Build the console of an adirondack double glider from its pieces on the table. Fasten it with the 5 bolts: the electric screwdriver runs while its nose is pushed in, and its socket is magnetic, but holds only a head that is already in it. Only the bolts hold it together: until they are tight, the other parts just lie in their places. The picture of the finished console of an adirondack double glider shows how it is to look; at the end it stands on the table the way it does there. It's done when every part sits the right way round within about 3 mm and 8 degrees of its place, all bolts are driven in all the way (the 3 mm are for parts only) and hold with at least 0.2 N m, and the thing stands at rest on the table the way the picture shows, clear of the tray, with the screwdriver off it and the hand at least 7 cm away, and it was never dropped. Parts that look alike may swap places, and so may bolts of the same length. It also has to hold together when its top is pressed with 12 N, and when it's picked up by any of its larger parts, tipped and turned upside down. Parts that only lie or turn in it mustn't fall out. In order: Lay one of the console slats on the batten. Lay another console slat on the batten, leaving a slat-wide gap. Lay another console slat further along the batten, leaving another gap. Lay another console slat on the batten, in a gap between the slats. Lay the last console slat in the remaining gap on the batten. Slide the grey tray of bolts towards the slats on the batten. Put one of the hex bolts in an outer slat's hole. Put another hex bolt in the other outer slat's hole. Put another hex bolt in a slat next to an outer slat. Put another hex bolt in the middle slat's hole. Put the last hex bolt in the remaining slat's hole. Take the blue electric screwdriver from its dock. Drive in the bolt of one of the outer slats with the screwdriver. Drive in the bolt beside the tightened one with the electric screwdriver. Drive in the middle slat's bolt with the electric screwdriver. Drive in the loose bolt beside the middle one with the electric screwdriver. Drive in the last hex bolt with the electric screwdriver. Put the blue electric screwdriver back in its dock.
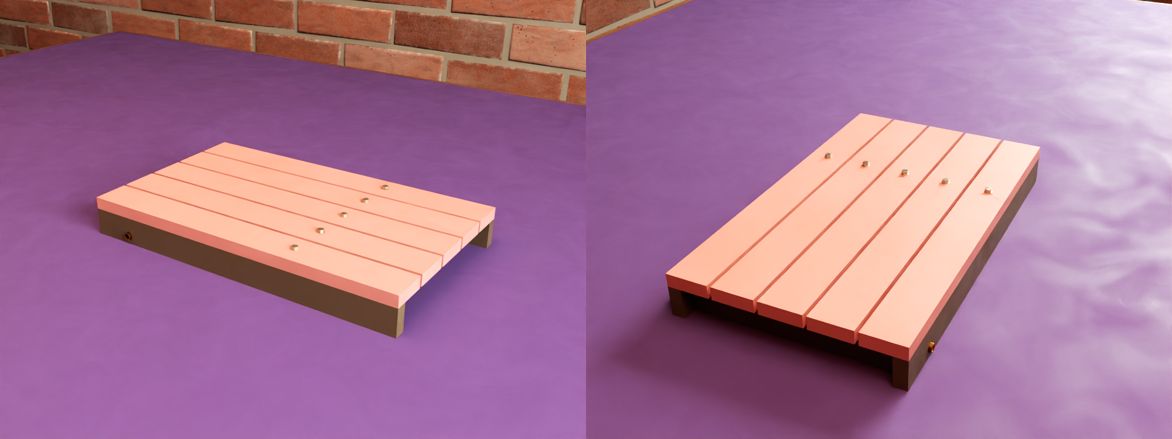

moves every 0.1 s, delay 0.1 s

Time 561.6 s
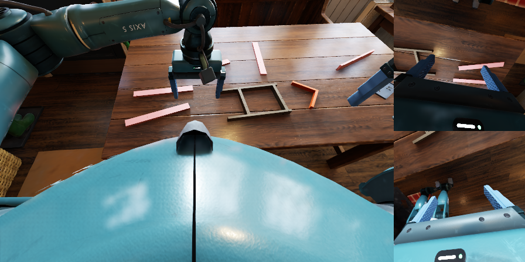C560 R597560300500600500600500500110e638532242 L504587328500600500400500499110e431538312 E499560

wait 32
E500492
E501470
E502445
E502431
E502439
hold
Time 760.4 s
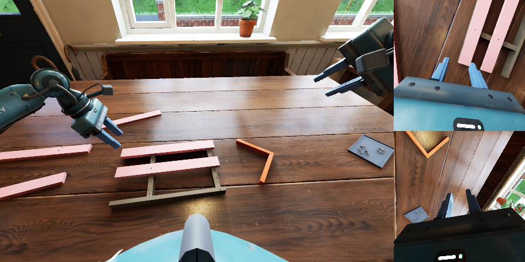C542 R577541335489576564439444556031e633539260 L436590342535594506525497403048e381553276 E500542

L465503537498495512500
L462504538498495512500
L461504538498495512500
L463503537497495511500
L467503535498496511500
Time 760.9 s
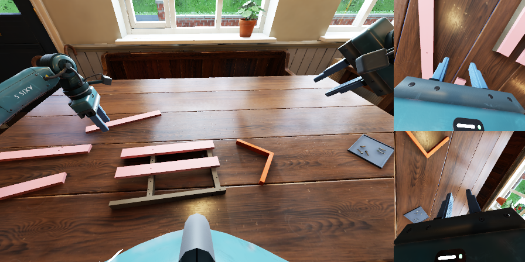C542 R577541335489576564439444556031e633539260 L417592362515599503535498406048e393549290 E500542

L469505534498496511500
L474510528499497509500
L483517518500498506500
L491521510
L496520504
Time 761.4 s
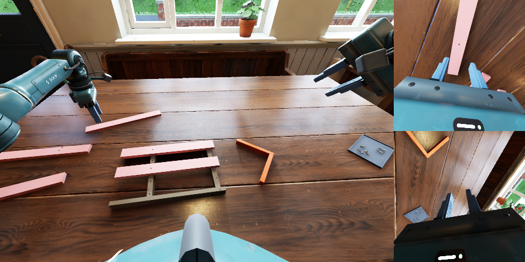C542 R577541335489576564439444556031e633539260 L404597376501600500540499408048e408546301 E500542

L499514501500500501500
L500506500
hold
L499500500
hold
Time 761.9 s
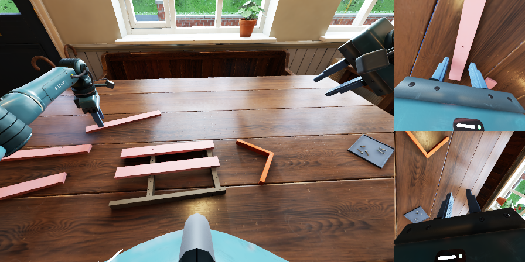C542 R577541335489576564439444556031e633539260 L403602376500600500540500409048e408548301 E500542

hold
hold
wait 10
L500502500
L500505500
L501508499
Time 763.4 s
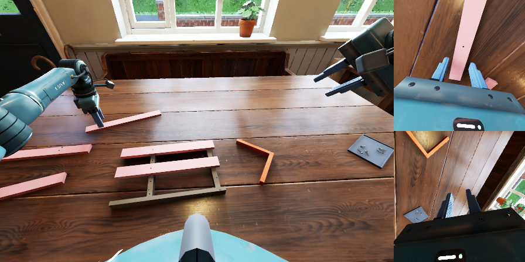C542 R577541335489576564439444556031e633539260 L403603376500600500540500409048e409548301 E500542

L502510499
L501511500
L501509501
L500506501
hold
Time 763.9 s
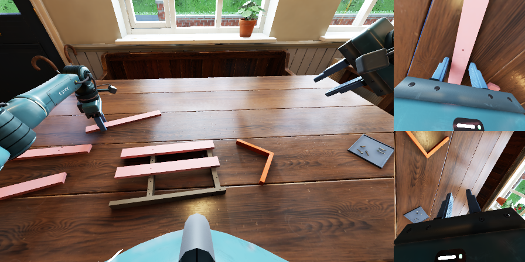C542 R577541335489576564439444556031e633539260 L404608376500600500540500408048e409550301 E500542

hold
L500500500500500500477
hold
hold
hold
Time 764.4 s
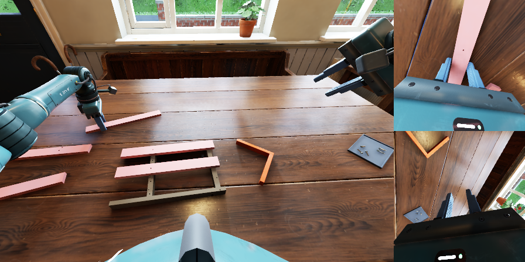C542 R577541335489576564439444556031e633539260 L404608376500600500540500409034e409550301 E500542

hold
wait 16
L501499500
L501493500
L500485500
L501474497
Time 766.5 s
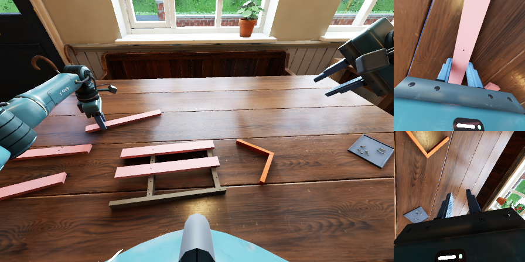C542 R577541335489576564439444556031e633539260 L404605376499600500540500408034e409549301 E500542

L504466493
L512470482500501499500
L519480472500503499500
L524489465500504500500
L529492461500504499500
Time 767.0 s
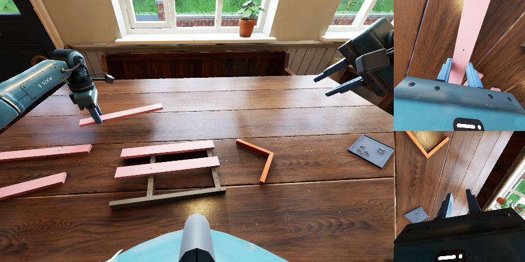C542 R577541335489576564439444556031e633539260 L411592365499600501537501407034e395547292 E500542

L531495459499504499500
L531497458499504499500
L532499459499504499500
L532498459499504499500
L532497459499504499500e491498490
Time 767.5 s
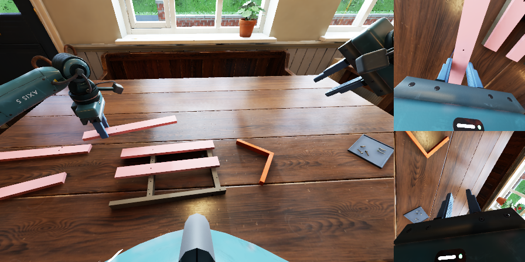C542 R577541335489576564439444556031e633539260 L428590343499600501530501405034e386549282 E500542

Re501497498 L532497459499504499500
L531497459499504499500e496500495
Re501497498 L531497457499504499500
L532498457499505499500e501504500
L532497459500504499500
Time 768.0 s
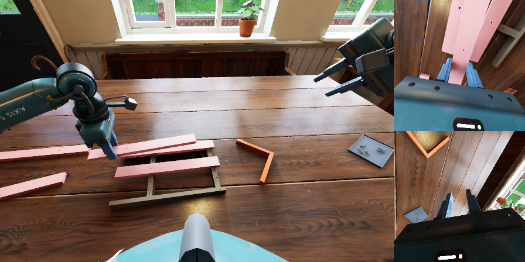C542 R574542335490576564440444557031e629539259 L442589322499600501520501402034e380549283 E500542

L532499459499504499500
L531498460499504499500
L527501464499504500500
L522506470500503500500
L516513480500502499500
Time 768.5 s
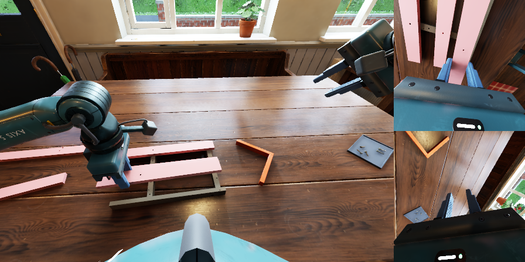C542 R577542335489576564439444556031e633539259 L460590300499600501515501401034e389551285 E500542

L509520491
L504521498499501499500
L502517500
L501511500
hold
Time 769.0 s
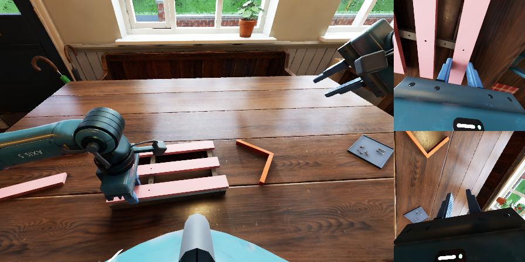C542 R577542335489576564439444556031e633539259 L463599297499600500514500401034e390556285 E500542

hold
hold
hold
L500500500
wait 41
L500501500
L499503501
L499505501
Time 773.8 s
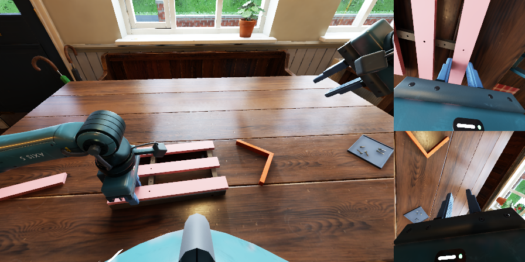C542 R577542335489576564439444556031e633539259 L462600298499600500514500401034e389557285 E500542

L499505501
L500504500
hold
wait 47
L499500500
L499500501
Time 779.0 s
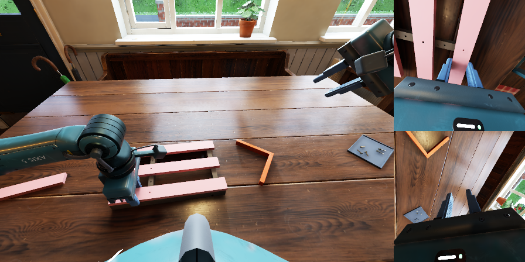C542 R577542335489576564439444556031e633539259 L462602298500600500514500401034e389557284 E500542

L499502501
L500503501
hold
hold
hold
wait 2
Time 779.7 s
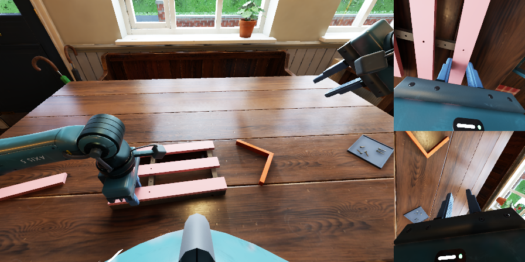C542 R577542335489576564439444556031e633539259 L462602298500600500514500401034e389557284 E500542

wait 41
L500502500
L500501500
L499500500
L499501501499500501500
hold
hold
hold
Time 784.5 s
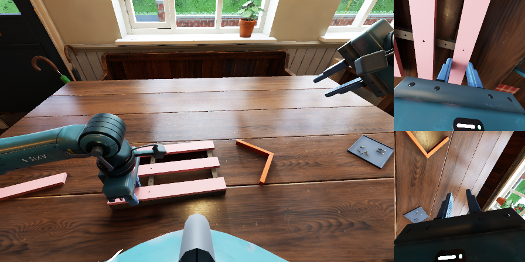C542 R577542335489576564439444556031e633539259 L462602298499600499514499401034e389557284 E500542

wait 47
L501501500500500500514
L501501500500500500506
L500501500
hold
hold
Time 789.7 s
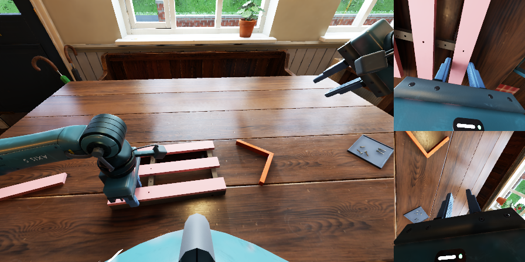C542 R577542335489576564439444556031e633539259 L462602298499600499514499401040e389557284 E500542

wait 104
L500498500
L499491500
L498483500500500500508
L492473499500499500500
L483470499
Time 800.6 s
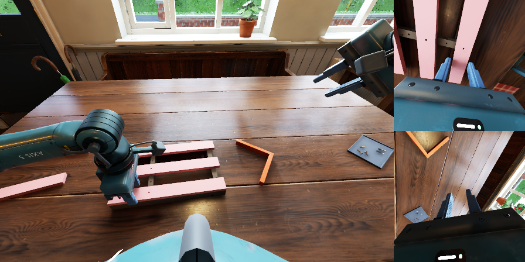C542 R577542335489576564439444556031e633539259 L461597298499600499514499401047e388554284 E500542

L467479501500498500500
L454492503500497500500
L447499503500497500500
L447502504500497500500
L448503503500497501500
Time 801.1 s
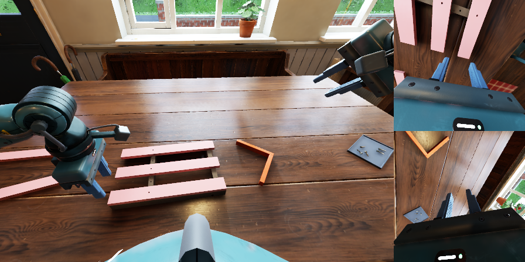C542 R577542335489576564439444556031e633539259 L439590299500600500518500402048e373547261 E500542

L448502502500497501500
L448501502500497500500
L448501503500497500500
L449502503500497500500
L449503503501496500500e498492471
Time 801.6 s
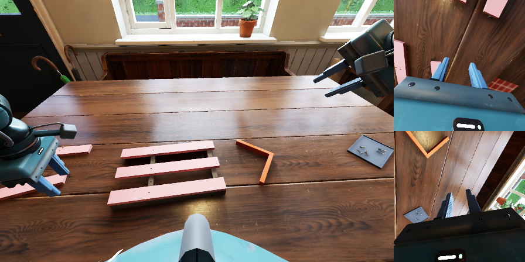C542 R577542335489576564439444556031e633539259 L411591301500600499524499403048e368539238 E500542

Re500499499 L447502503501496501500
L446501503500497501500
L447501500500497500500
L448503499500497500500e501498486
L451503500500497501500
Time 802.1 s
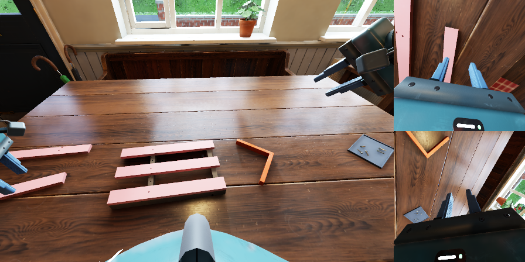C542 R577541335489576564439444556031e633538259 L382591301500600500530500405048e368535227 E500542

L455505502500497501500
L469512502
L483520501
L494521501
L499516500501499500500
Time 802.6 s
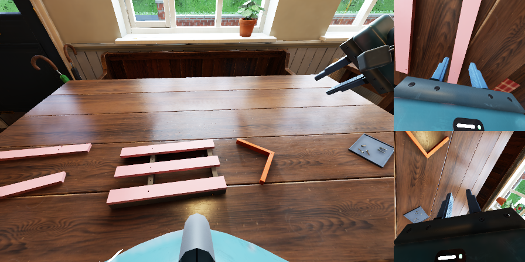C542 R574541335490576564440444557031e629539259 L361598305500600499532500405048e363536231 E500542

L500509500
hold
hold
L501500500
hold
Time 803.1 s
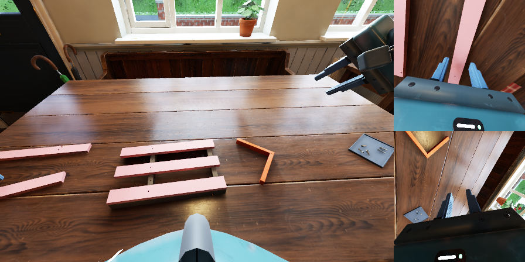C542 R574542335490576564440444557031e629539259 L361601305500600500532500405048e363536231 E500542

hold
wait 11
L500503500500501500500
L500507500
L500510500
L500511500
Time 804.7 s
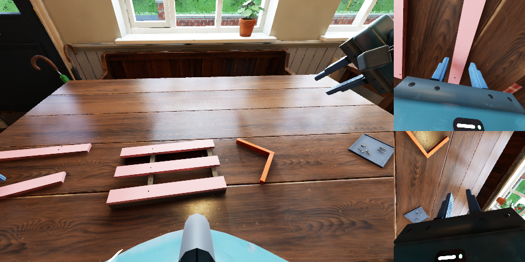C542 R574542335490576564440444557031e629539259 L361604305500600500532500405048e363536231 E500542

L500509500
L499507500
hold
hold
hold
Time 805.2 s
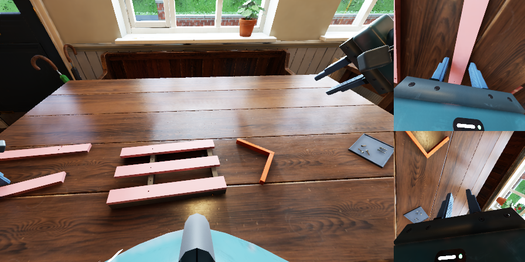C542 R574542335490576564440444557031e629539259 L361607305500600500532500405048e363536232 E500542

hold
hold
hold
hold
hold
hold
hold
hold
hold
L500499500
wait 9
L499501500
hold
hold
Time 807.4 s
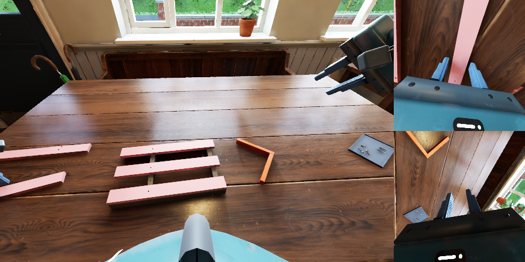C542 R574542335490576564440444557031e629539259 L361607305500600500531500405048e363536232 E500542

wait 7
L500500500500500500477
hold
hold
hold
hold
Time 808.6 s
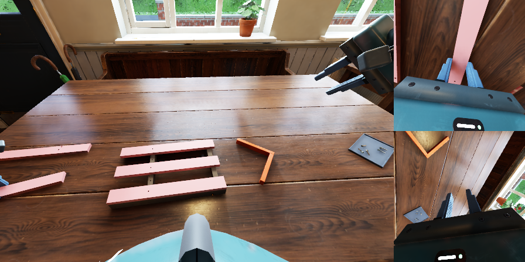C542 R574542335490576564440444557031e629539259 L361607305500600500532500405034e363536232 E500542

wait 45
L499497500
L499492500
L500482500
L503470501
L511465504500501500500
L526472506500502500500
